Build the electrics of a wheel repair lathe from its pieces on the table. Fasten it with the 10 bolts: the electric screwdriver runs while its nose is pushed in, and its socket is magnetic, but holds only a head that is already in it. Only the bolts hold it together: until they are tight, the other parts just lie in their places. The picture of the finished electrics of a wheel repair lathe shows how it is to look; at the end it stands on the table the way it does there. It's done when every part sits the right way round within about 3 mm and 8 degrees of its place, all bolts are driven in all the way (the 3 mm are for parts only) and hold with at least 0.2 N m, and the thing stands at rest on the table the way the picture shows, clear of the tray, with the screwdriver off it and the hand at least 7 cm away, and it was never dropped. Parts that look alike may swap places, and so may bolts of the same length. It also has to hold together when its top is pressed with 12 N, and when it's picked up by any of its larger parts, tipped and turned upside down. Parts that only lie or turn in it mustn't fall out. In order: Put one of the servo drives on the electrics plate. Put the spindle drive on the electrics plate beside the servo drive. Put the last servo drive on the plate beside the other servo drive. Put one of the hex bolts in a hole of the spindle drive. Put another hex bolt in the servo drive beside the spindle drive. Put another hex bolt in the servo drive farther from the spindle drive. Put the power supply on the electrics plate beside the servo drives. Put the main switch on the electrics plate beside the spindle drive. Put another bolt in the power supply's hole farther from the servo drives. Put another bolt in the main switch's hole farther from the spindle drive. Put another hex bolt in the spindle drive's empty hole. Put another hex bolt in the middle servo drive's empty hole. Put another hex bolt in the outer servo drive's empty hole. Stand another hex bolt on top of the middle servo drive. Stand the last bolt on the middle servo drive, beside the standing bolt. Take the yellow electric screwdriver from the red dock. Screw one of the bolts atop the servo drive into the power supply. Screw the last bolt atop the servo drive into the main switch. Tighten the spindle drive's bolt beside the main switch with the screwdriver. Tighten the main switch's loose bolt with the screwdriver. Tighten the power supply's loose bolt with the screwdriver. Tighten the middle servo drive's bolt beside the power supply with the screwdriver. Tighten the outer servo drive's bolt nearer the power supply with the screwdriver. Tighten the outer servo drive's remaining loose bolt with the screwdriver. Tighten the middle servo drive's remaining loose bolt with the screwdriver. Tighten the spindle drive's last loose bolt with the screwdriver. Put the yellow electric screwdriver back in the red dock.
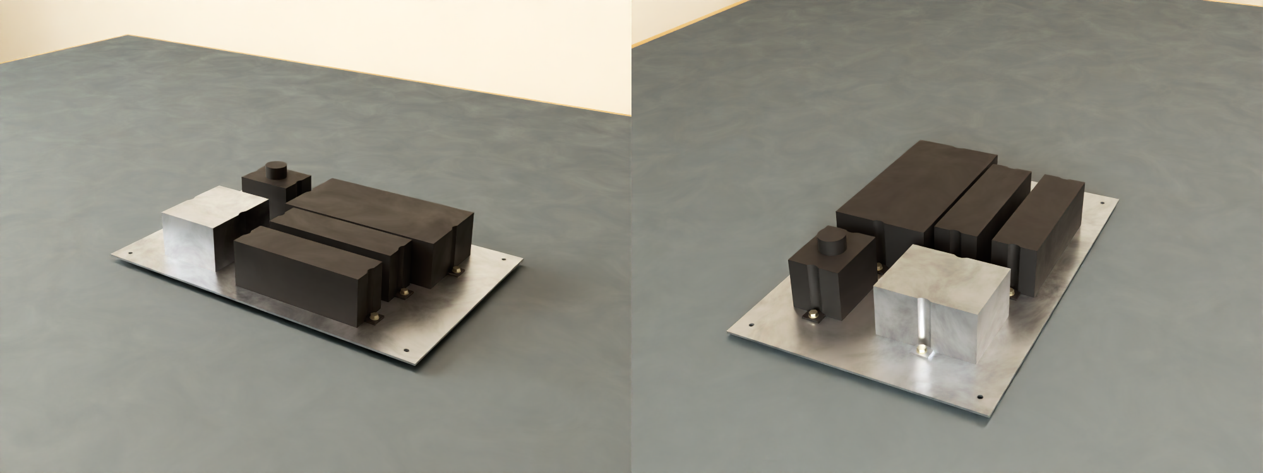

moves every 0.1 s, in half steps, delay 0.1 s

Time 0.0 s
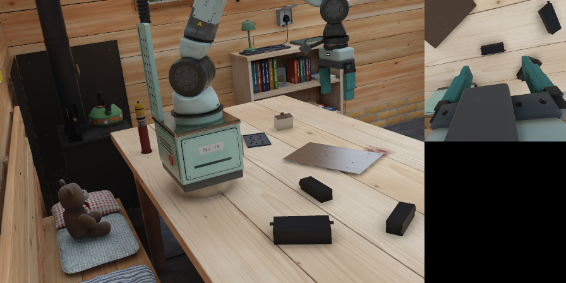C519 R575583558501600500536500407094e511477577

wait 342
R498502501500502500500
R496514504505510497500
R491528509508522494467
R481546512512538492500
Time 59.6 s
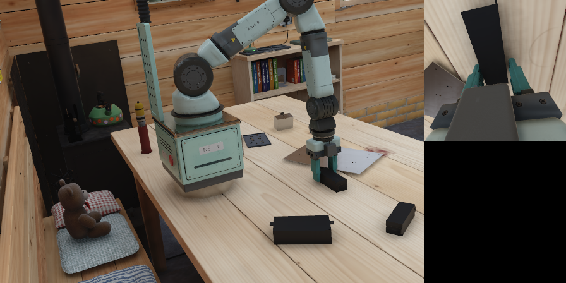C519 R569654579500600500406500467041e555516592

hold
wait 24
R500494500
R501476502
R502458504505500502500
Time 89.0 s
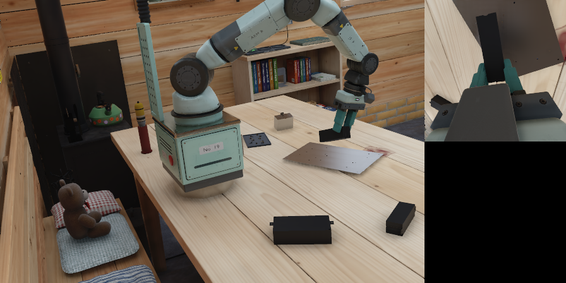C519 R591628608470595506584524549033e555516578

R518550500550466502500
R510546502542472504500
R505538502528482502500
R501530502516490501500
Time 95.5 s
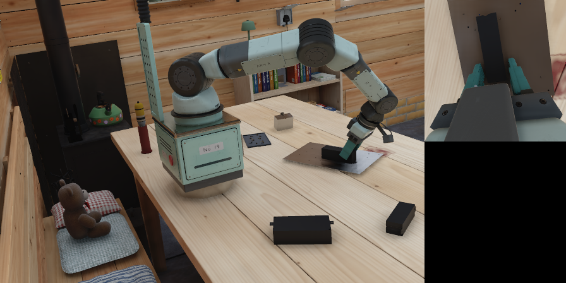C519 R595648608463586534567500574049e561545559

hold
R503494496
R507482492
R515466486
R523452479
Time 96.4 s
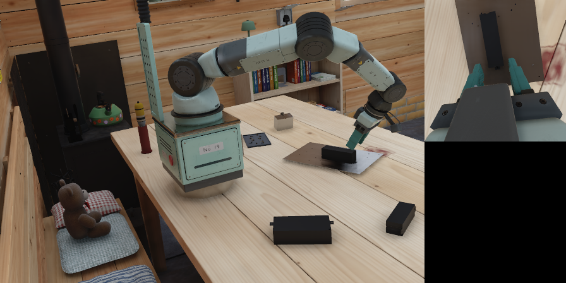C519 R600638604463586534567500574049e560541558

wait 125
R501496497
R502484490500502500500
R502474481498504501500
R495480467491514500500
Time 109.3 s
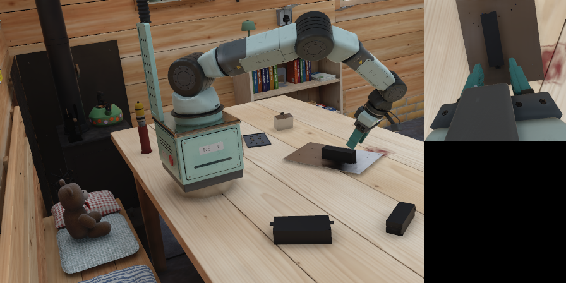C519 R600637603463586534568500573049e559540557

R484490450481526498540
R472492429474538497540
R465494417470548497540
R464498404467554496531
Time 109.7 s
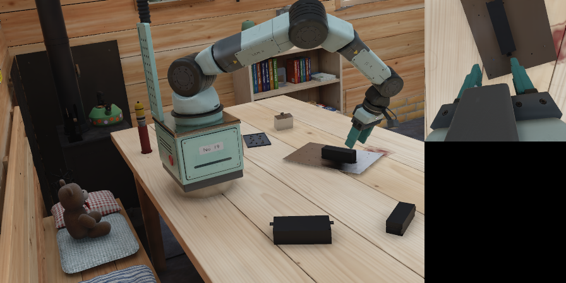C519 R596634593470591529580507559063e555529553

R464500400469556495500
R460502402470556495500
R456502403471556492500
R456500406475556490500
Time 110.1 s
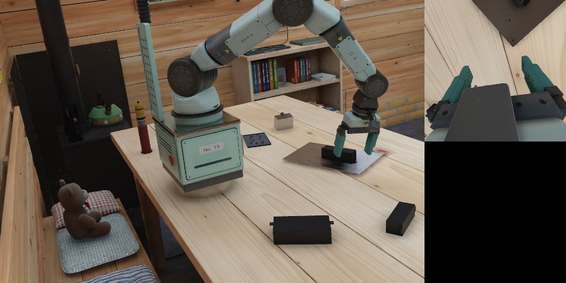C519 R588634571483597517597514518094e546515551

R454500407478558491500
R451500406479560490500
R449502411483560488500
R445504416487560487500
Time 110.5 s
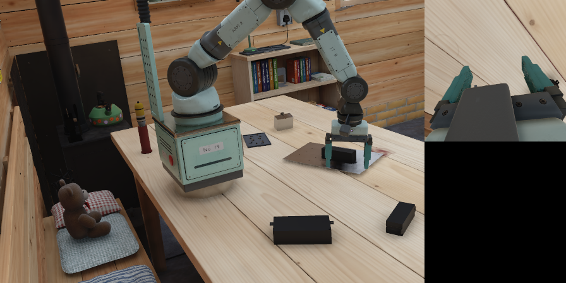C519 R578634550496600504596505471094e539505552

R443504421488558486500
R439502421492562484500
R437500426496560484500
R430498432499560485500
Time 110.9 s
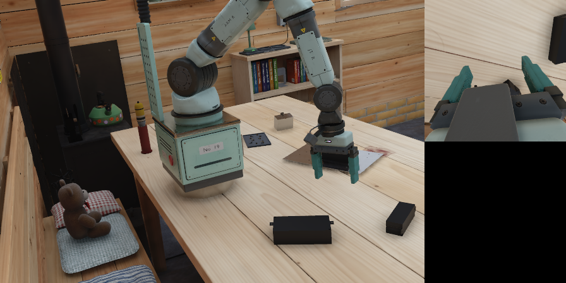C519 R565635532507600495572492431094e533501549

R426500436503562483500
R427500438507560483500
R428498435510560484500
R433502442513554485500
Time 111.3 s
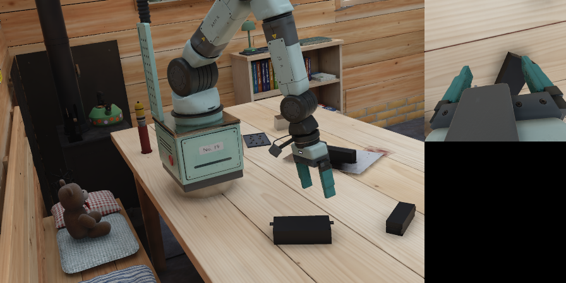C519 R549635517517598492531487406094e519499536

R433506446515552486500
R447508457516544488500
R458510465513534491500
R475518477507518496500
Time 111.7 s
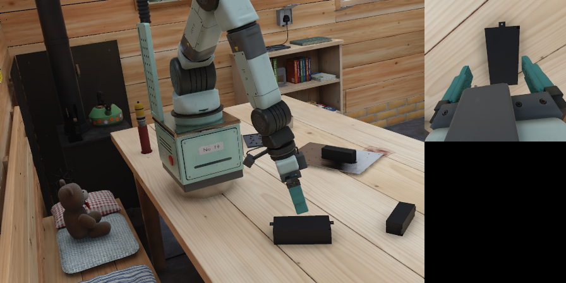C519 R535636506524597494491496400094e498502521

R491522487
R499514494
R499506498500500500500
hold
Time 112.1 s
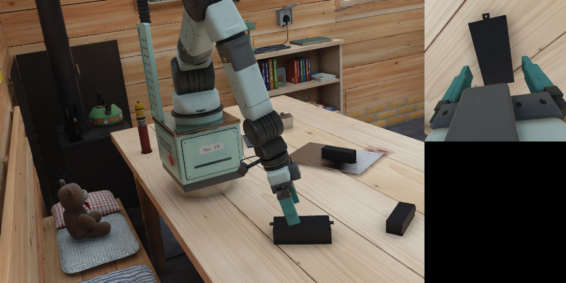C519 R532639502525597495483500401094e494505517

hold
hold
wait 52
R500502500
R503518501
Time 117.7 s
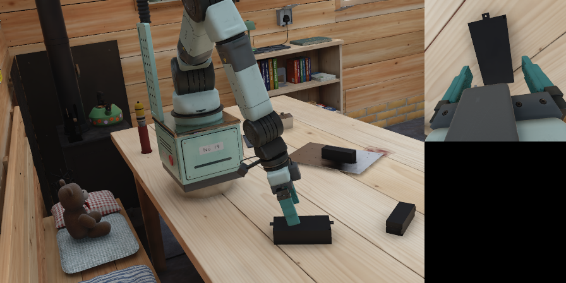C519 R532639502525597495483500401094e494506517

R507536501502500499500
R510544502
R512544501
R508532503
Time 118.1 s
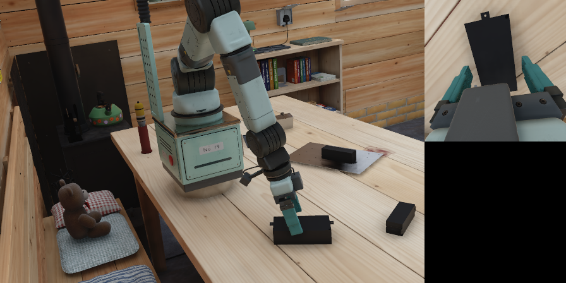C519 R534647502526597496483501401094e496511513

R504520500
R502510499
hold
hold
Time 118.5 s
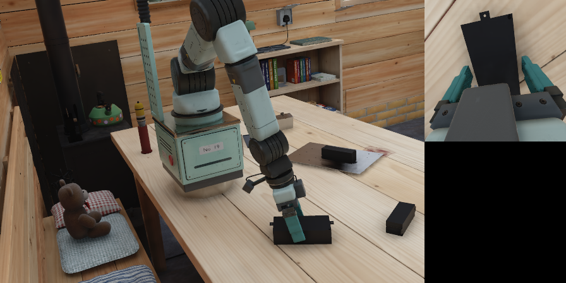C519 R535651502526597496483501401094e498516511

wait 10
R500500500500500500460
R500500500500500500460
R500500500500500500460
R500500500500500500460
R501500502500500500490
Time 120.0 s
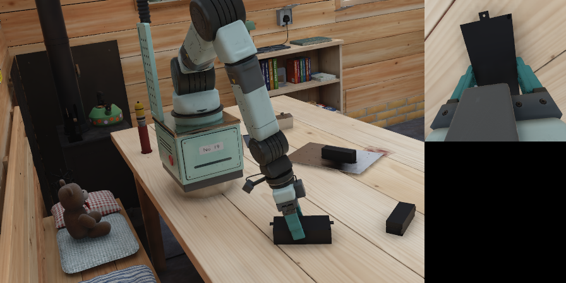C519 R535651502526597496483500401072e498516511

R501500502500500500490
R501500502500500500490
hold
hold
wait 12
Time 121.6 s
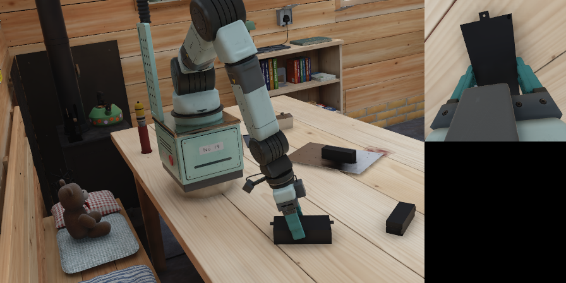C519 R535651502526597496483500401072e498516511

hold
hold
hold
hold
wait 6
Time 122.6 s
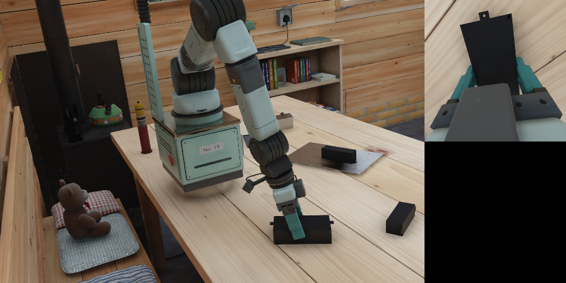C519 R535651502526597496483500401072e498516511

hold
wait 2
R500498500
R500482500
R501460502501500502500
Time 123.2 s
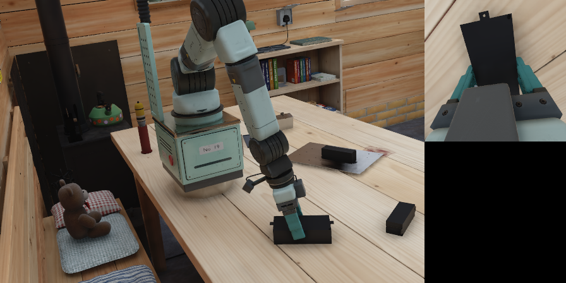C519 R535651503526597496483501401072e498516511

R506444508508506507500
R512440514516514514500
R523432529524522522500
R536424545531528527500
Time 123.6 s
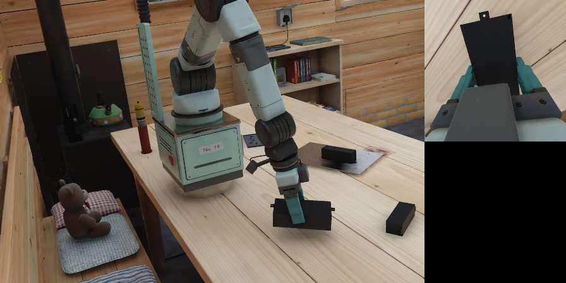C519 R536639505518598503476507403072e501507518

R548434561533530531500
R555452575533530531500
R560468584536530531500
R562478585536530531500
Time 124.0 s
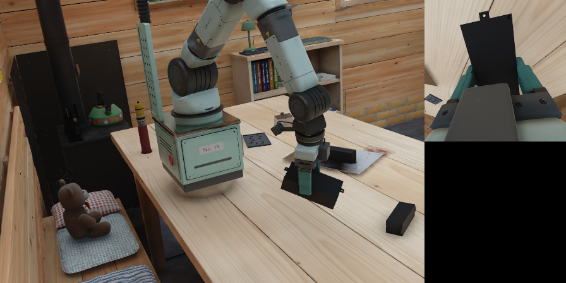C519 R547627519499597526451522415072e515500532

R564484584535530530500
R566484583535530530500
R567486585535530530500
R568488587535528530500
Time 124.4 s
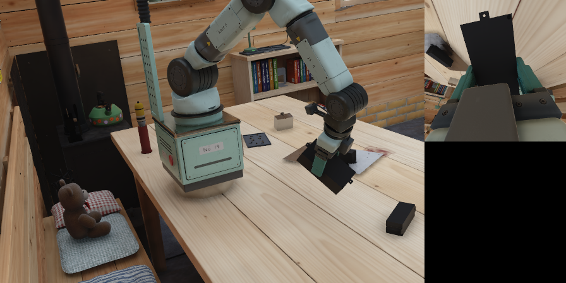C519 R561623538487584552428528436072e528507536

R570490586535530530500
R569490584535530530500
R570494583535530530500
R575498583536530531500
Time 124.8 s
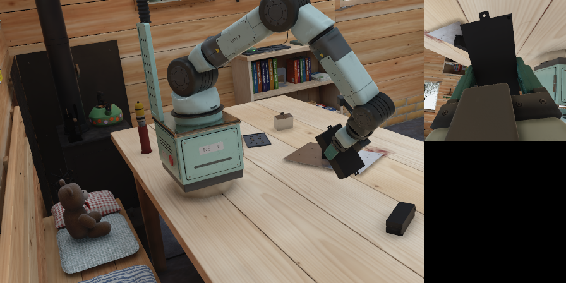C519 R577621557484563576410523462072e539519536

R571502581535530530500
R569506580533528526500
R557516565529524523500
R545524551524522522500
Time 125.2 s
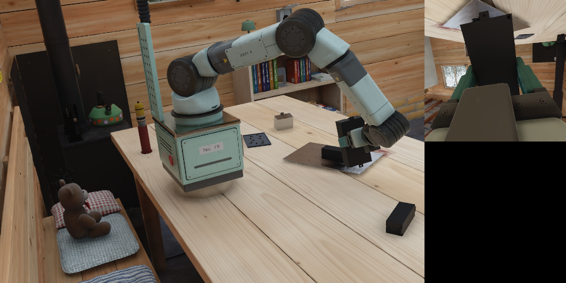C519 R592622575490539591401508486072e548535537

R529528530516516514500
R514528515508508507500
R505520506
R501506502502502499500
